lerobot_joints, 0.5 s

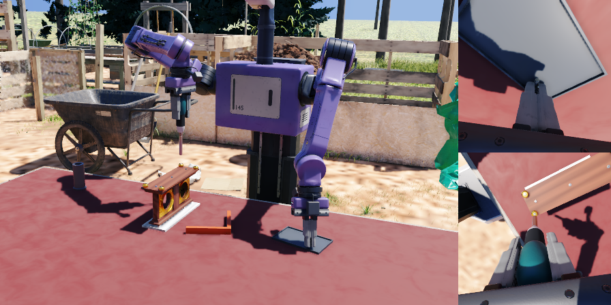R joints 133 43 67 114 89 103 -48, 417 -136 306, 0 0 -100, 98 -18 0, 35. L joints 126 17 0 102 -68 -17 88, 530 353 22, 26 15 -95, -50 87 0, 3. Torso joints 721. Base. Camera 1642 650 593, -86 -43 -27, -45 89 2
{"right_j1.pos": 133.4, "right_j2.pos": 43.2, "right_j3.pos": 66.6, "right_j4.pos": 114.5, "right_j5.pos": 89.0, "right_j6.pos": 103.3, "right_j7.pos": -48.4, "right_grip.pos": 37, "left_j1.pos": 125.8, "left_j2.pos": 17.3, "left_j3.pos": -0.1, "left_j4.pos": 102.1, "left_j5.pos": -67.6, "left_j6.pos": -17.4, "left_j7.pos": 87.6, "left_grip.pos": 4, "t1.pos": 720.5, "forward.pos": 0.0, "left.pos": 0.0, "turn_left.pos": 0.0}

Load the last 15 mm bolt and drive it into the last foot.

{"right_j1.pos": 133.5, "right_j2.pos": 43.1, "right_j3.pos": 66.6, "right_j4.pos": 114.4, "right_j5.pos": 89.0, "right_j6.pos": 103.4, "right_j7.pos": -48.4, "right_grip.pos": 26, "left_j1.pos": 126.4, "left_j2.pos": 19.6, "left_j3.pos": 0.2, "left_j4.pos": 103.1, "left_j5.pos": -67.0, "left_j6.pos": -18.2, "left_j7.pos": 85.6, "left_grip.pos": 7, "t1.pos": 720.6, "forward.pos": 0.0, "left.pos": 0.0, "turn_left.pos": 0.0}
